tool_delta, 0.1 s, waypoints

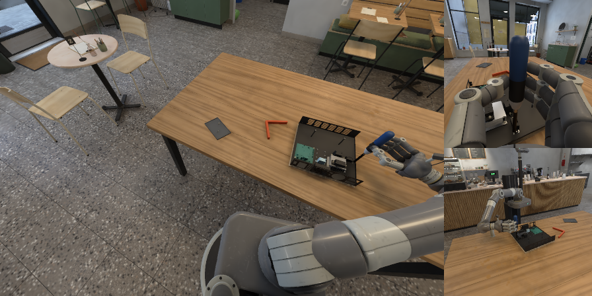R 673 602 416, -69 -4 72, 72 1 69, 26, tips 0 -27 175, 30 23 178, 0 22 178, -30 22 178. Base. Head 12 56. Camera 782, 0 83 56, 100 0 0

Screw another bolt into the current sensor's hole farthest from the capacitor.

R500501501499499499486t500523491i500488496m500487495r500487495 E499500
